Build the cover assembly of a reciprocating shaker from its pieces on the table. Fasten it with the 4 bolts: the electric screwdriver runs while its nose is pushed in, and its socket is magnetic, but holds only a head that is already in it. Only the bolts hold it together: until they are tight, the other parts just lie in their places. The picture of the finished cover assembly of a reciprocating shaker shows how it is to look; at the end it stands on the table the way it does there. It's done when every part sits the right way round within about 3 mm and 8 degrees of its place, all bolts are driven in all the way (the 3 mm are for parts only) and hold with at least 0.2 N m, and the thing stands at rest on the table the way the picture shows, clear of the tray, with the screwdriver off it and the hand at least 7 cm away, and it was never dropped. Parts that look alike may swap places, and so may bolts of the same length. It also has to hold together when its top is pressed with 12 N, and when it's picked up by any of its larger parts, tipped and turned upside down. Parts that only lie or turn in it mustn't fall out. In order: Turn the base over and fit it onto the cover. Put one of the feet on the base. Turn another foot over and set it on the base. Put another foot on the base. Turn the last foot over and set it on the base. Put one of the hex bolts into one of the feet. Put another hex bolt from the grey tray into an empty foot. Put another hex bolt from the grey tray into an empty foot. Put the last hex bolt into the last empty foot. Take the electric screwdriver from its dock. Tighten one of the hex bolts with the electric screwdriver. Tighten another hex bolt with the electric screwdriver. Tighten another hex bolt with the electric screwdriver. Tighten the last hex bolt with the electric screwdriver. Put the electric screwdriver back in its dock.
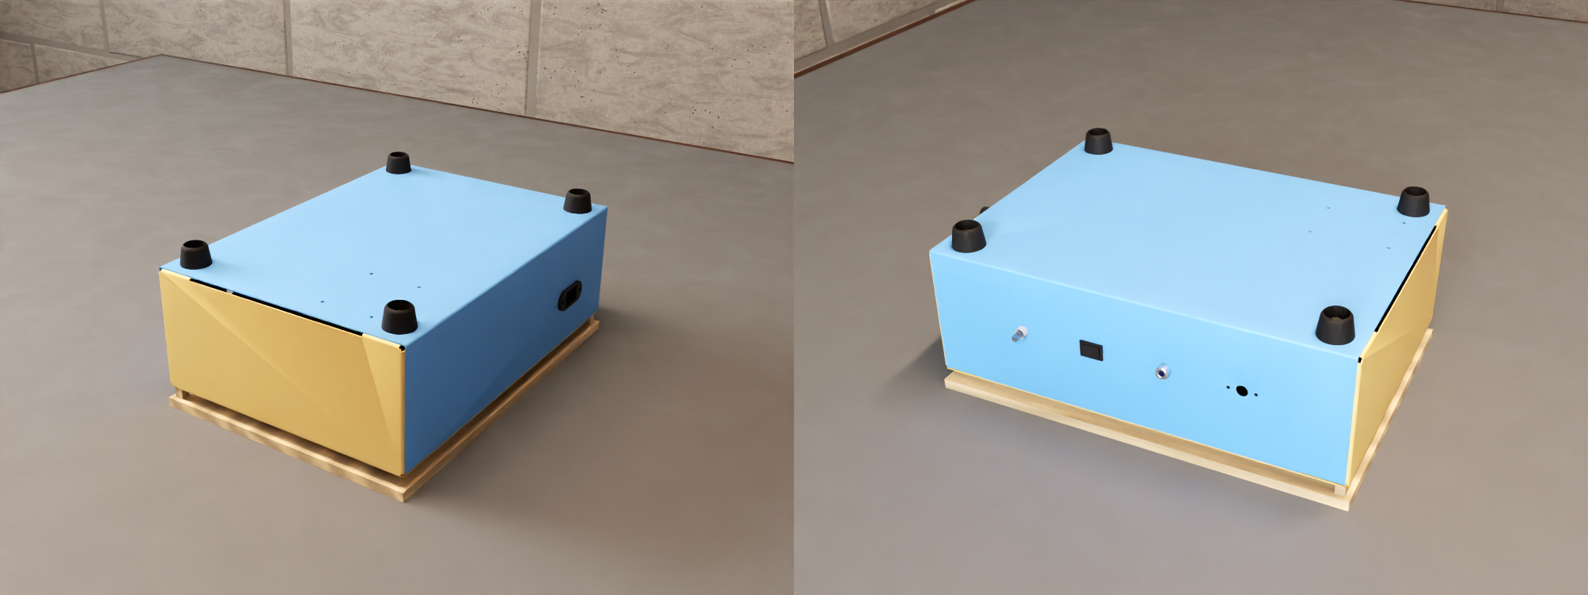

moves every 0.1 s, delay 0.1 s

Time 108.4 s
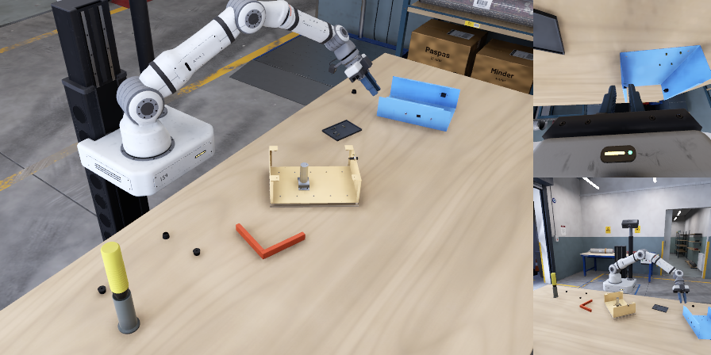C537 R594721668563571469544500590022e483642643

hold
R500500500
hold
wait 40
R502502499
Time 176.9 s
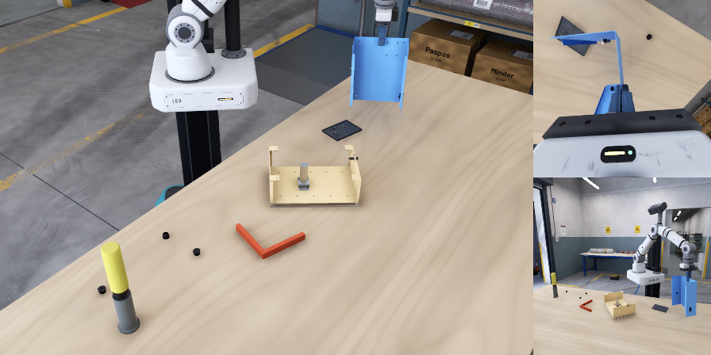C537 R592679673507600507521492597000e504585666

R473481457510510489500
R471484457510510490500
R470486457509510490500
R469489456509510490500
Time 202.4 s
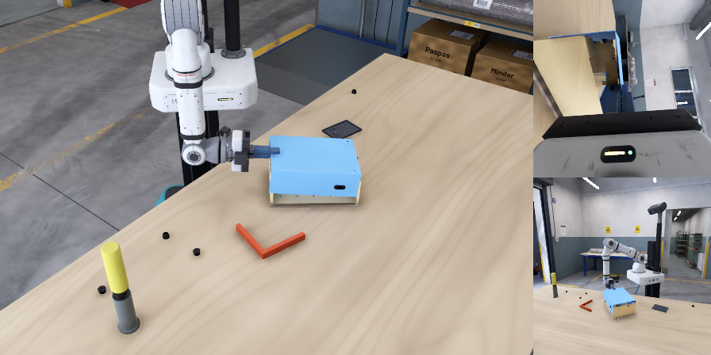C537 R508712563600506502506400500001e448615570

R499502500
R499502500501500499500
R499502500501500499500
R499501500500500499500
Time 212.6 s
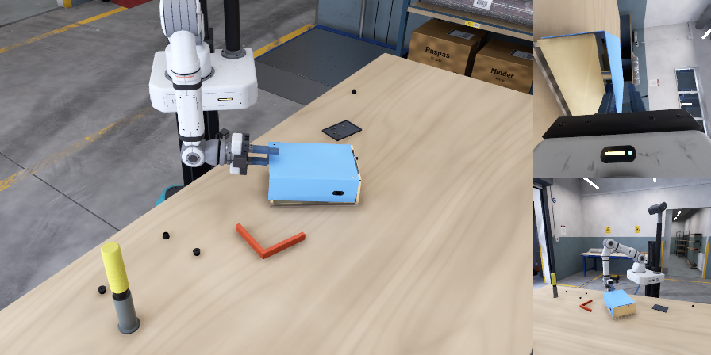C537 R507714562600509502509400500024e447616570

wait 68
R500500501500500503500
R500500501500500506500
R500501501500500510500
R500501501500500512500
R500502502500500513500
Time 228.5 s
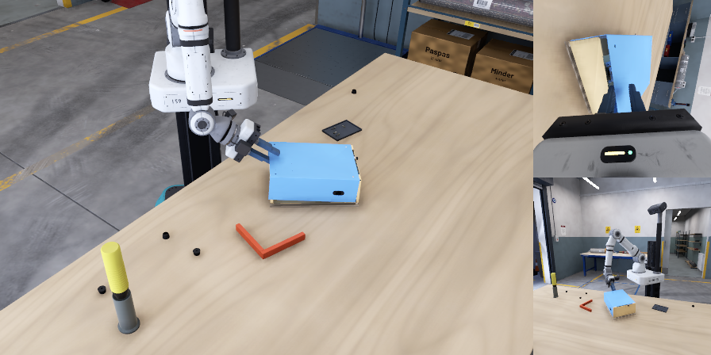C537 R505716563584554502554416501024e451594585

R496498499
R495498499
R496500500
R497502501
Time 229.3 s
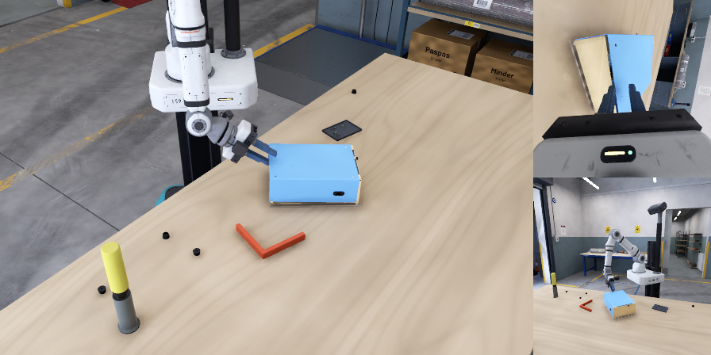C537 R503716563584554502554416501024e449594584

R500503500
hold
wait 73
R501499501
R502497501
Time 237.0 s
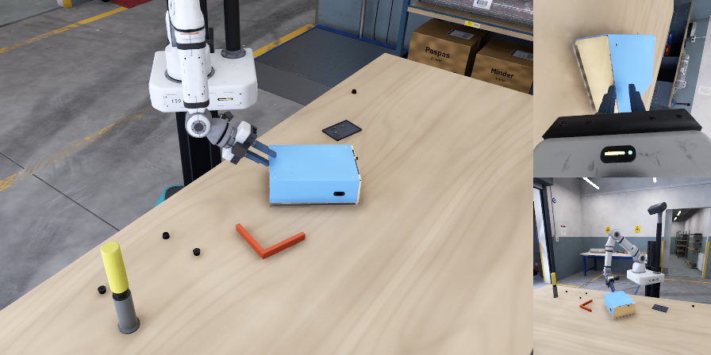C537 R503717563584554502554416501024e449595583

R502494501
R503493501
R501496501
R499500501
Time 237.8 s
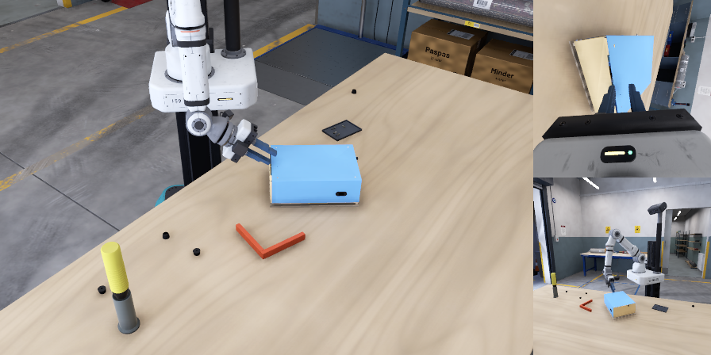C537 R503716563584554502554416501024e450594584

R499504500
hold
R500502500
hold
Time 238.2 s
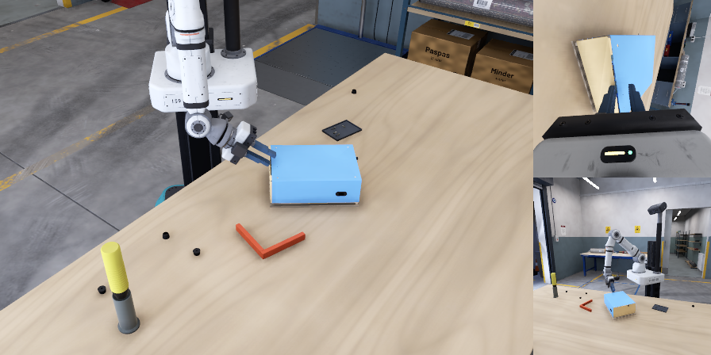C537 R503717563584554502554416501023e449595583

hold
hold
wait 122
R500499501
R499497501
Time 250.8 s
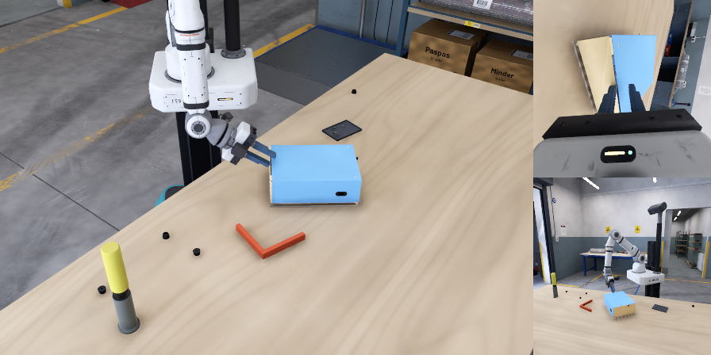C537 R503718563584554502554416501024e449596583

R498494500
R498489500
R502488501
R510490501
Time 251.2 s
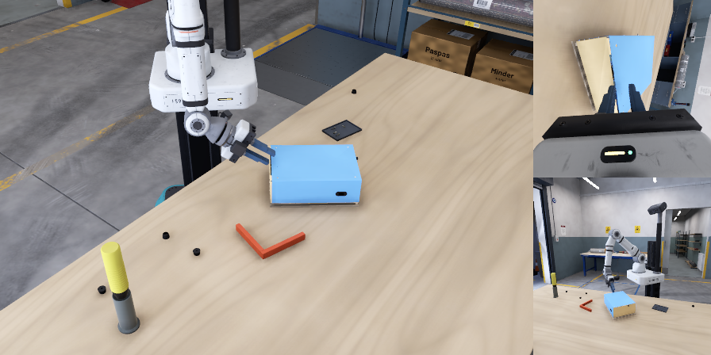C537 R502716563584554502554416501024e449594584

R517495500
R519498499
R516500500
R510503501
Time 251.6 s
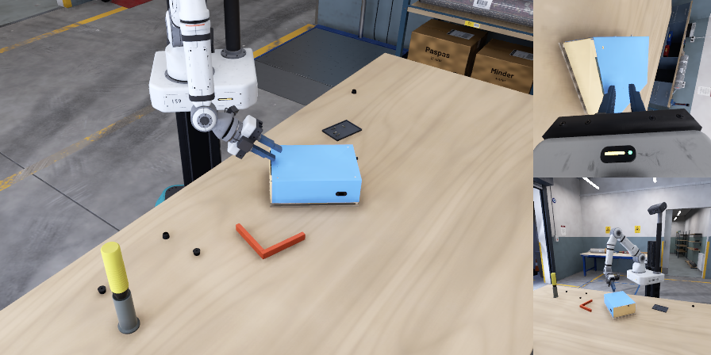C537 R508713563584554502554416501024e452592587

R505505501
R501506500
R500505500
R500504500
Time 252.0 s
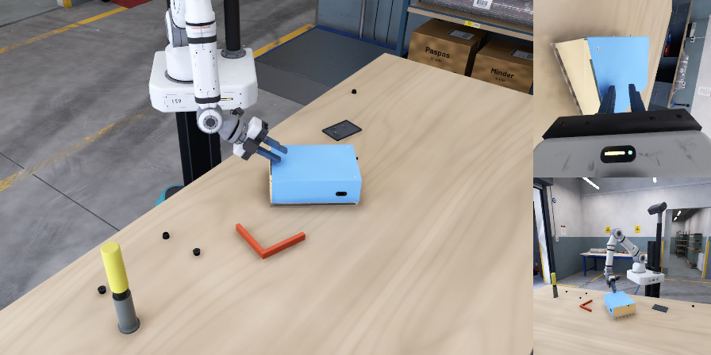C537 R511715563584554502554416501024e455593586

R500503499
R499504499
hold
R498503499
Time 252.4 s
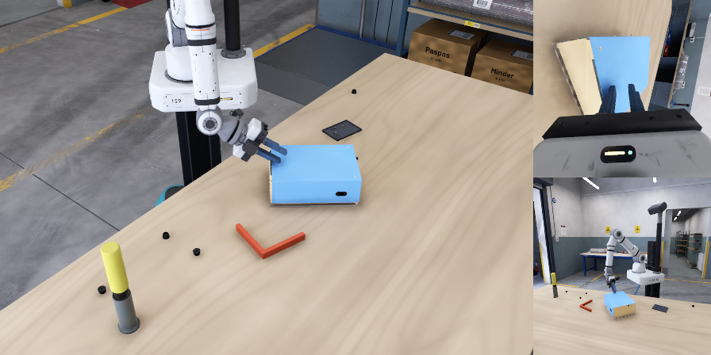C537 R511715563584554502554416501022e455594585

hold
R498503499
R498503499
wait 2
R498503499
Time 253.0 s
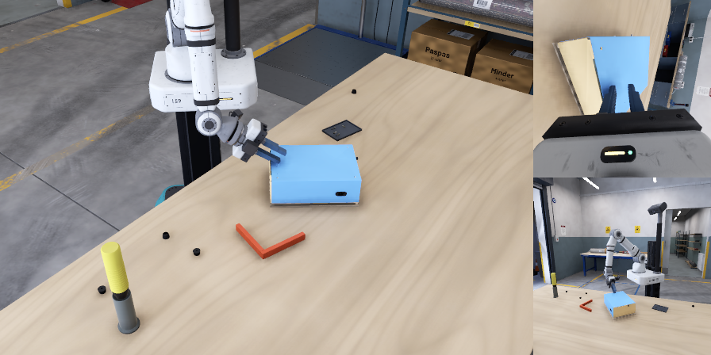C537 R510716563585553502553415501021e454594585

hold
hold
hold
hold
hold
hold
hold
hold
hold
hold
hold
hold
hold
hold
hold
hold
hold
hold
hold
hold
hold
hold
hold
hold
hold
hold
hold
hold
hold
hold
hold
hold
hold
hold
hold
hold
hold
hold
hold
hold
hold
hold
hold
hold
hold
hold
hold
hold
hold
hold
hold
hold
hold
hold
hold
hold
hold
hold
hold
hold
hold
hold
hold
hold
hold
R499503500
hold
hold
hold
hold
hold
hold
hold
hold
hold
hold
hold
hold
hold
hold
hold
hold
hold
hold
hold
hold
hold
hold
hold
hold
hold
hold
hold
hold
hold
hold
hold
hold
hold
hold
hold
hold
hold
hold
hold
hold
hold
hold
hold
hold
hold
hold
hold
hold
hold
hold
hold
hold
hold
hold
hold
hold
hold
hold
hold
hold
hold
hold
hold
hold
hold
hold
hold
hold
hold
hold
hold
hold
hold
hold
hold
hold
hold
hold
hold
hold
hold
hold
hold
hold
hold
hold
hold
hold
hold
hold
hold
hold
hold
hold
hold
hold
hold
hold
hold
hold
hold
hold
hold
hold
hold
hold
hold
hold
hold
hold
hold
hold
hold
hold
hold
hold
hold
hold
hold
hold
hold
hold
hold
hold
hold
hold
hold
R499503500
hold
hold
R498503500
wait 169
R500503500
R501503500
hold
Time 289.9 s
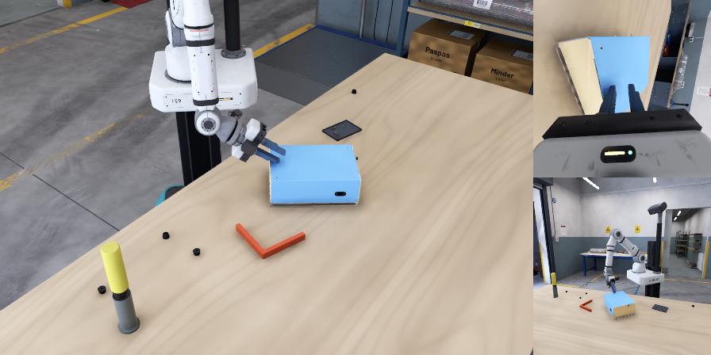C537 R510715563585553502553415501022e454594585

R501504500
hold
hold
hold
hold
hold
hold
hold
hold
hold
hold
hold
hold
hold
hold
hold
hold
hold
hold
hold
hold
hold
hold
hold
hold
hold
hold
hold
hold
hold
hold
hold
hold
hold
hold
hold
hold
hold
hold
hold
hold
hold
hold
hold
hold
hold
hold
hold
hold
hold
hold
hold
hold
hold
hold
hold
hold
hold
hold
hold
hold
hold
hold
hold
hold
hold
hold
hold
hold
hold
hold
hold
hold
hold
hold
hold
hold
hold
hold
hold
hold
hold
hold
hold
hold
hold
hold
hold
hold
hold
hold
hold
hold
hold
hold
hold
hold
hold
hold
hold
hold
hold
hold
hold
hold
hold
hold
hold
hold
hold
hold
hold
hold
hold
hold
hold
hold
hold
R502504500
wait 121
R502504500
hold
hold
hold
hold
hold
hold
hold
hold
hold
hold
hold
hold
hold
hold
hold
hold
hold
hold
hold
hold
hold
hold
hold
hold
hold
hold
hold
hold
hold
hold
hold
hold
hold
hold
hold
hold
hold
hold
hold
hold
hold
hold
hold
hold
hold
hold
hold
hold
hold
hold
hold
hold
hold
hold
hold
hold
hold
hold
hold
hold
hold
hold
hold
hold
hold
hold
hold
hold
hold
hold
hold
hold
hold
hold
hold
hold
hold
hold
hold
hold
hold
hold
hold
hold
hold
hold
hold
hold
hold
hold
hold
hold
hold
hold
hold
hold
hold
hold
hold
hold
hold
hold
hold
hold
hold
hold
hold
hold
hold
hold
hold
hold
hold
hold
hold
hold
hold
hold
hold
R502503500
R501502500
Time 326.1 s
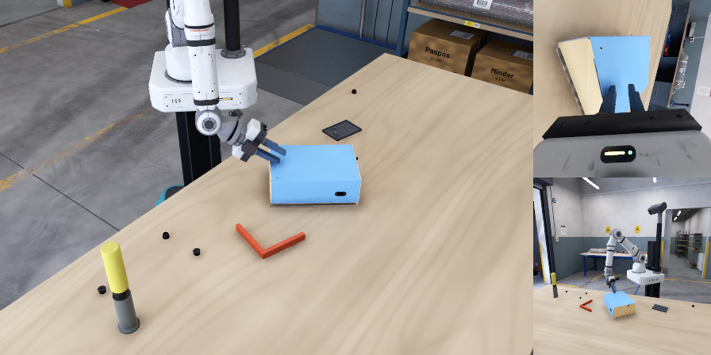C537 R510716563584554502554416501022e454594585

R500500500
R497497500
R493491500
R487482499
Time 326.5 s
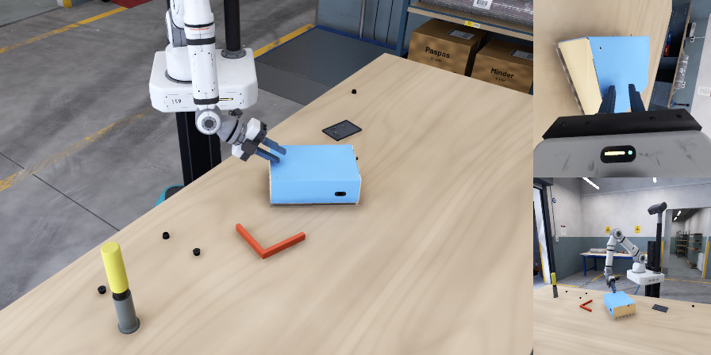C537 R509715563584554502554416501024e454594586

R483477497500500502506
R478476492500500505500
R473479486501501508500
R468484479501502512500
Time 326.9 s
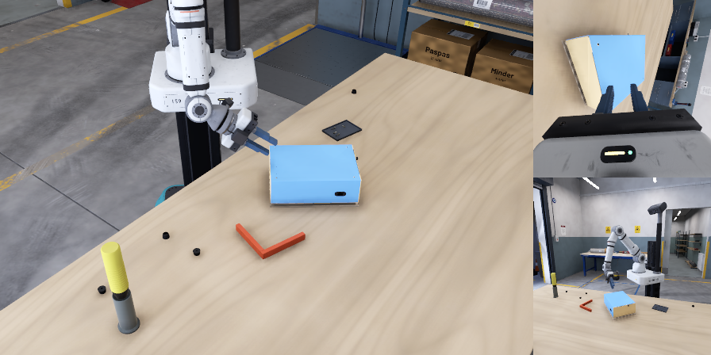C537 R503707562582557502557418500030e448586591

R464492473501502515500
R462501470501502516500
R459508469501502516500
R456511467501503516500
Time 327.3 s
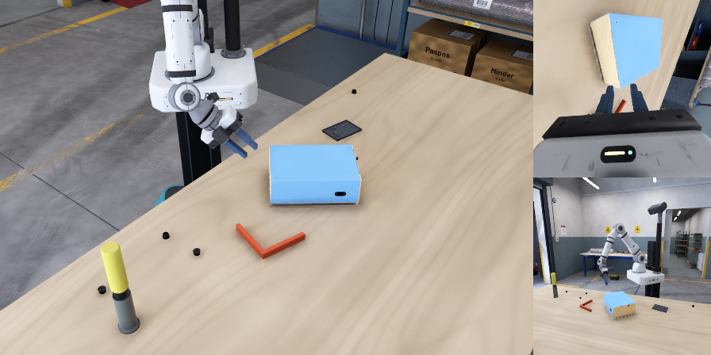C537 R487704550568573501573432497030e442580597

R454513467500503517500
R455516469501502517500
R457518470501502517500
R458519470501502517500
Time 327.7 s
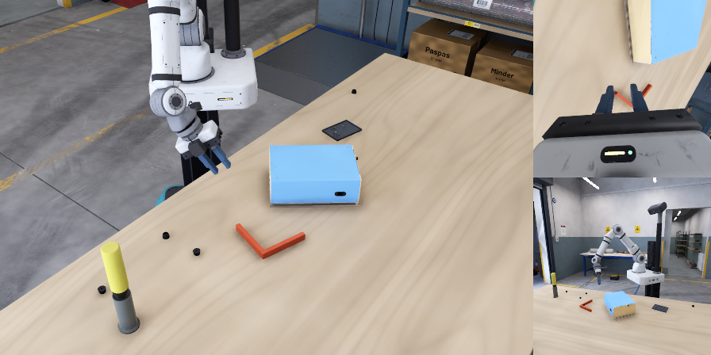C537 R468709537550587500587450494030e437583594

R458520470501503517500
R458522469501503517500
R458525469501502517500
R459527469501502517500
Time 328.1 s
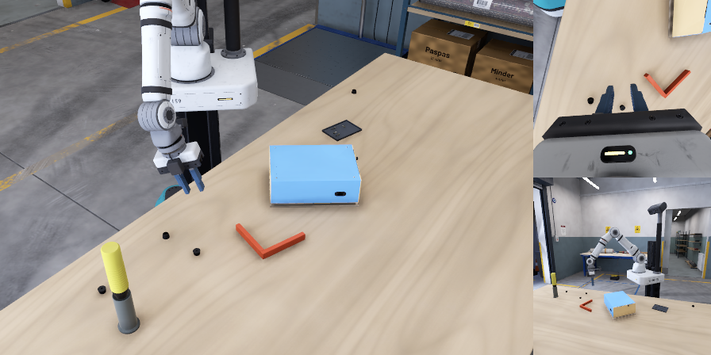C537 R451717524528596499595472490030e435590587

R463529472501502516500
R470530476500502515500
R478530482500502513500
R486527488500501509500
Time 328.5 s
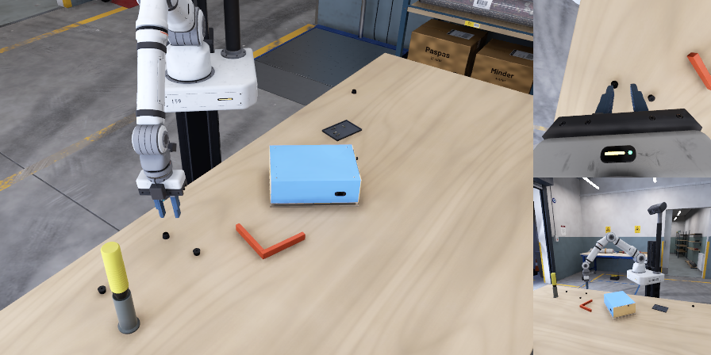C537 R437727514509600500599491487030e433601578

R492522494500501506500
R497515499
R500508501
hold
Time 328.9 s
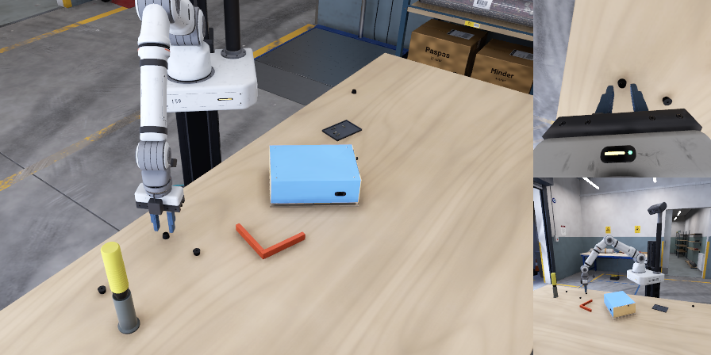C537 R433737511499600500599501485030e434609573

hold
hold
hold
R500500500
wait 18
R500501500
R500503501
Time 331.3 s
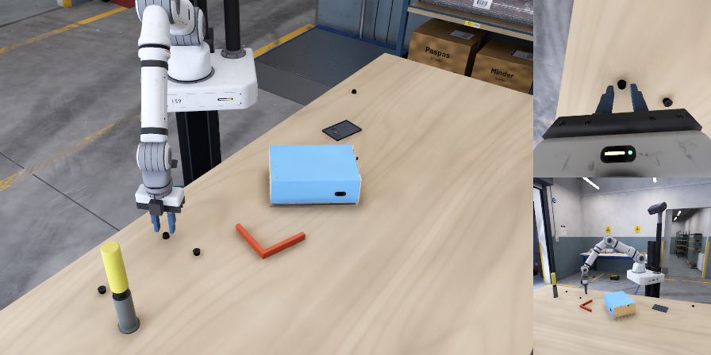C537 R433737511499600500599501485030e434609573

R500506501
R500508500
R500509500
R500509501
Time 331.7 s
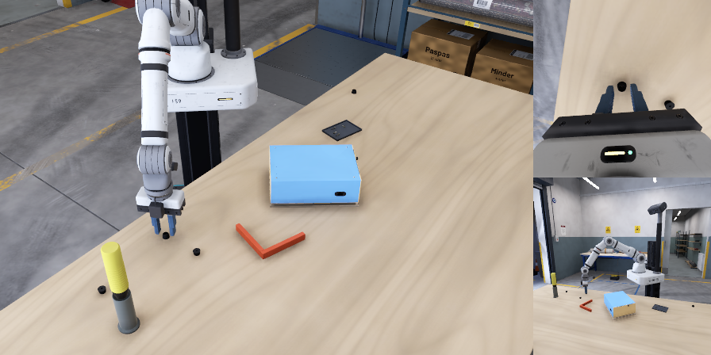C537 R433740511499600500599501485030e434611572

R500508501
R500505500
R500503500
hold
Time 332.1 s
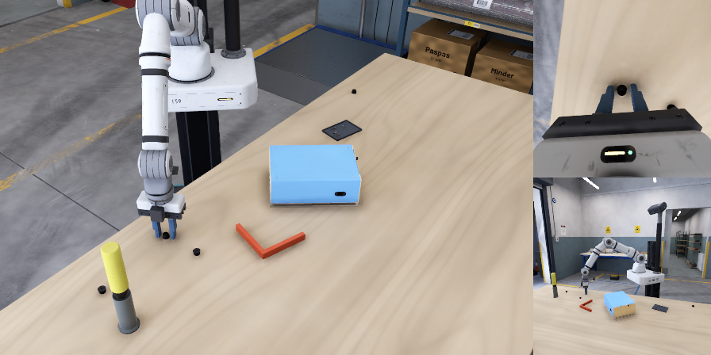C537 R433743511499600500599501485030e434613571

hold
R500499500500500500482
hold
hold
hold
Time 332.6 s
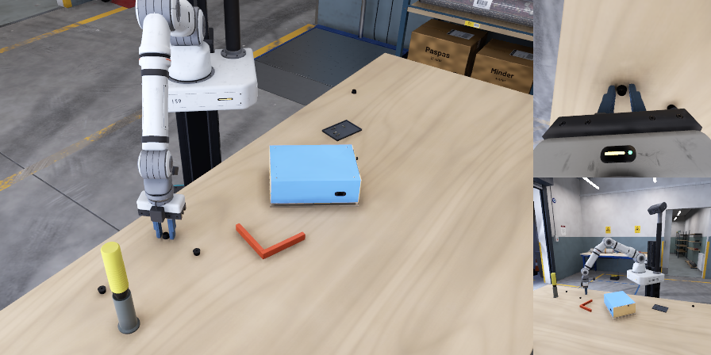C537 R433743511499600500599501485020e434613571

hold
hold
R500500500500500500492
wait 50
R500498500
R500495501
R503488502
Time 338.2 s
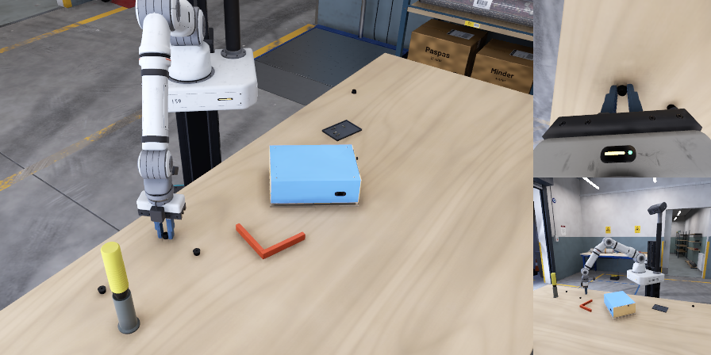C537 R433743511499600500599501485018e434613571

R508481504
R514474507
R520470510
R528469513
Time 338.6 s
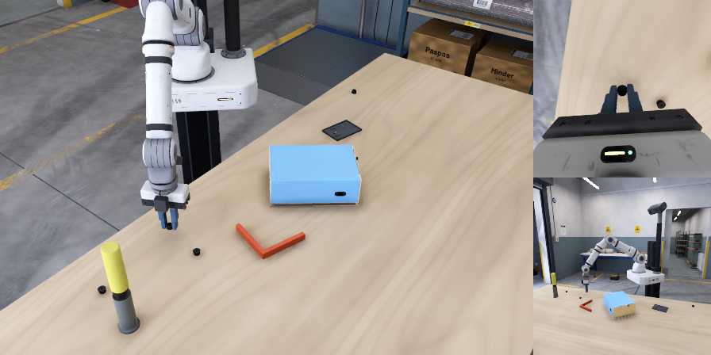C537 R437734513499600500599501485018e436607574

R537471515
R542473516
R543475517
R542478519
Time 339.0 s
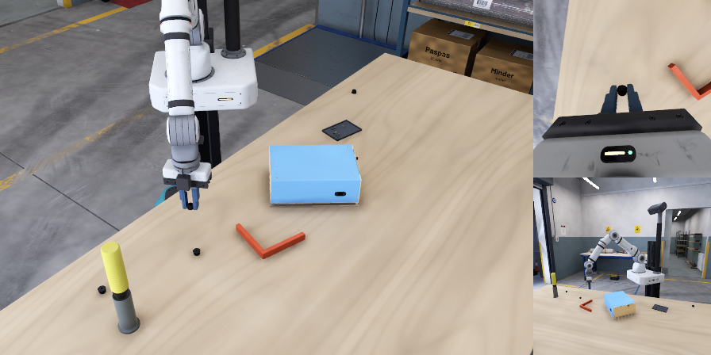C537 R452723519499600500599501485018e444597581

R542481521500500499500
R541483522
R541483522
R543484522
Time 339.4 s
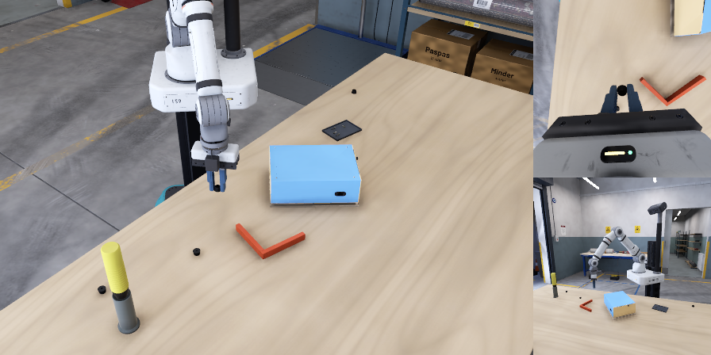C537 R469715528500600499599500485018e452589589

R545486523
R547489522500500499500
R548494521
R546500519
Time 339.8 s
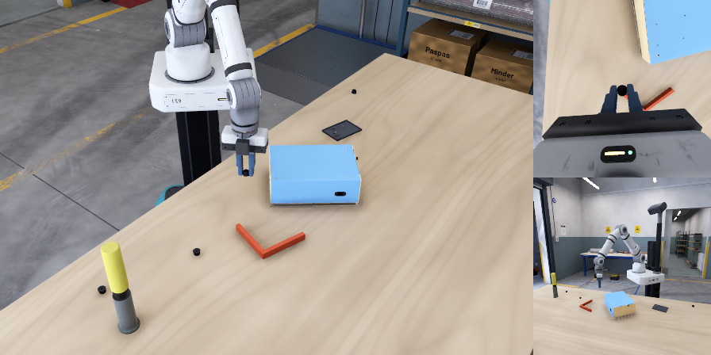C537 R486710536500600499599500485018e461585596

R541506518
R531511515
R521514511
R512515506
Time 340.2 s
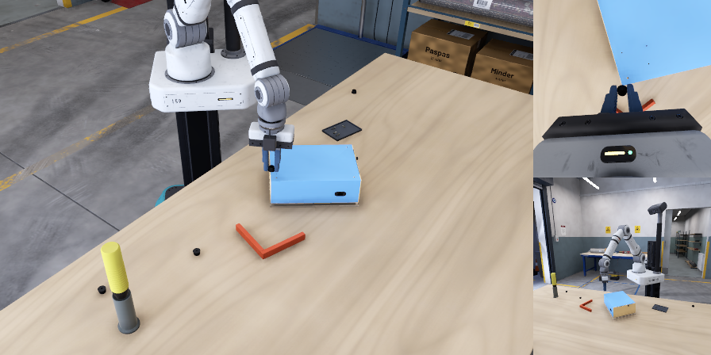C537 R503713543500600499599500485018e470586599

R506514503
R502511501
R500506501
R500502500
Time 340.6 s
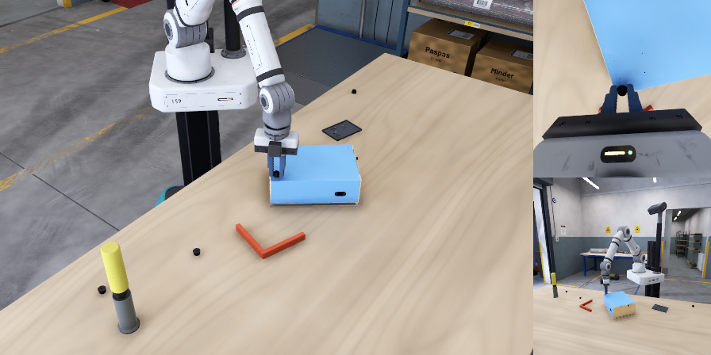C537 R506717545500600499599500485018e473589598

hold
R500500500
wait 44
R500500500
R500501500
R500502501
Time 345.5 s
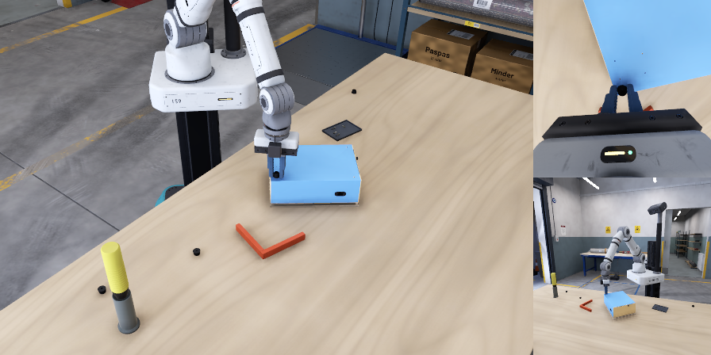C537 R506718545500600499599500485018e473590598

R501502501
R501503501
R501503500
R501502499
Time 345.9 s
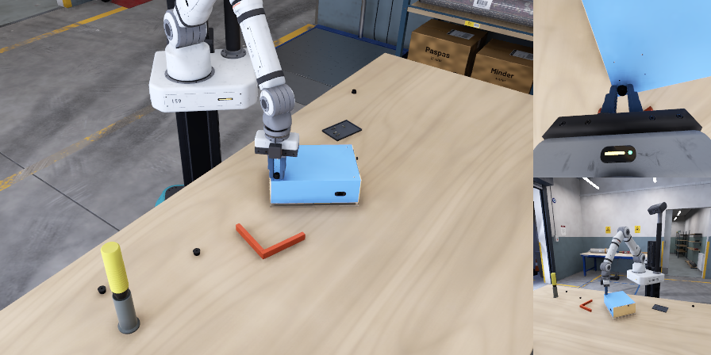C537 R506719545500600499599500485018e474590597

hold
R500501500
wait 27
R500500500
R500500501
R500499501
hold
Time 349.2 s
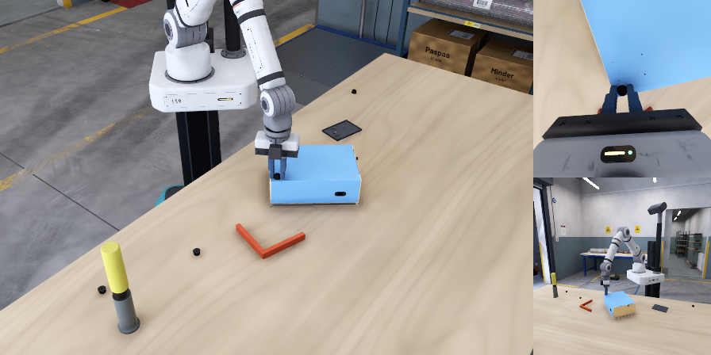C537 R506720545500600499599499485018e474590597

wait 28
R500500500500500500514
R500500500500500500509
hold
hold
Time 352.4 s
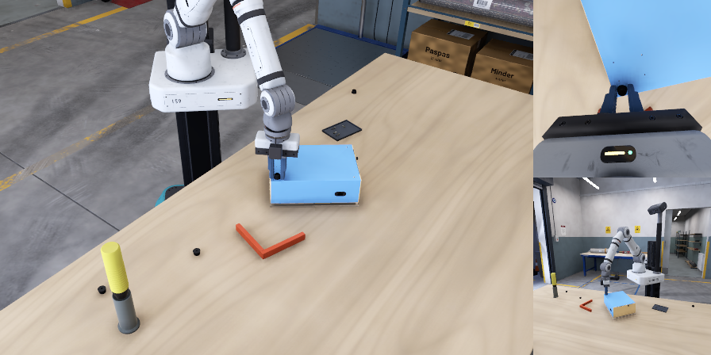C537 R506719545500600499599500485024e474590597

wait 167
R500498500
R500494501
R501489501499502500500
R503484502500505500500
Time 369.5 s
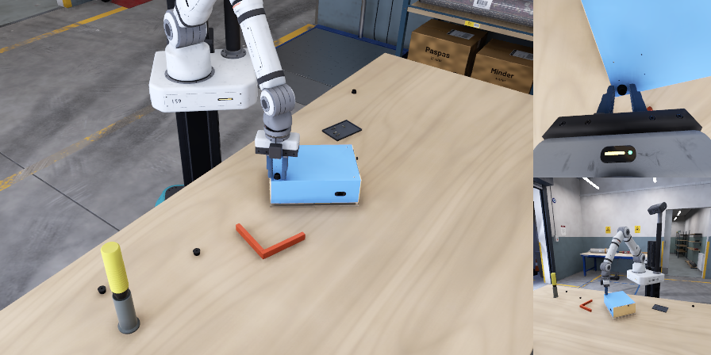C537 R506719545500600499599500485027e474590598

R506480503500508500482
R509479504500512500500
R513481506500516500500
R516484508500518500500
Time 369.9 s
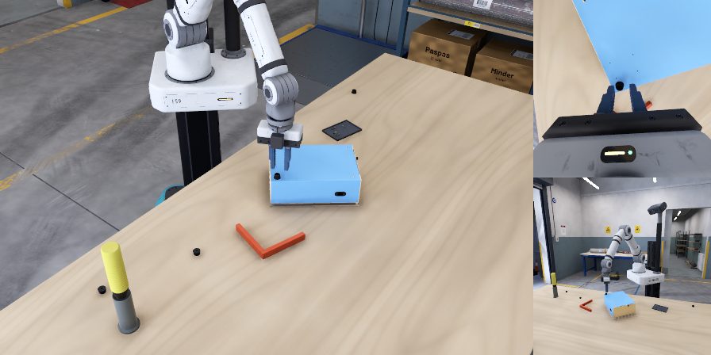C537 R508712546500600499597499477027e473586601

R519488509500519500500
R520491510501520500500
R522494511501520499500
R522497511500519499500
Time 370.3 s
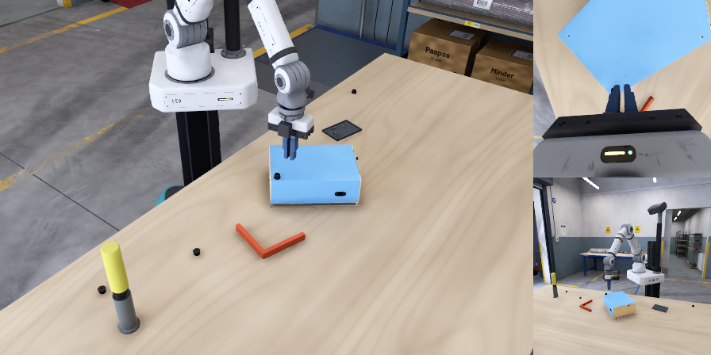C537 R515706549500600499588500453007e475584605

R523498510500519500500
R523498510500519500500
R523499510500520500500
R523500510500520500500
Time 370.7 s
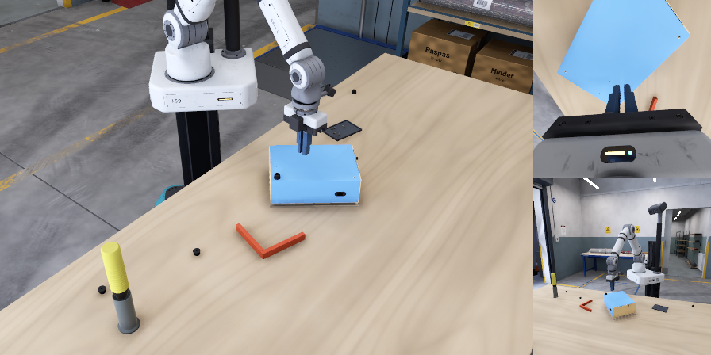C537 R524705553500600499572500430007e480585608

R524500510501519500500
R524501511501519500500
R524502511500519499500
R523505511500519499500
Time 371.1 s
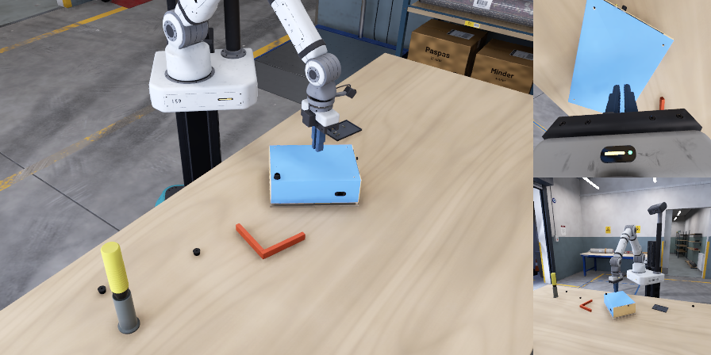C537 R535705558499600500546500411007e485587610

R522508510500520500500
R520511509500519500500
R516513508500518500500
R512515506500515500500
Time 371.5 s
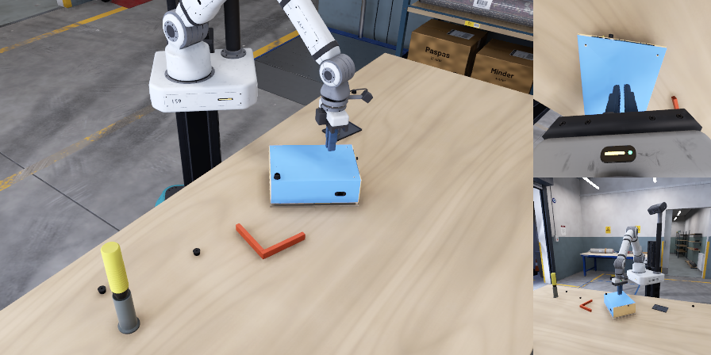C537 R544708562499600500520500402007e490590611

R508516503500511500500
R504516501500507499500
R502515500500504499500
R500513501
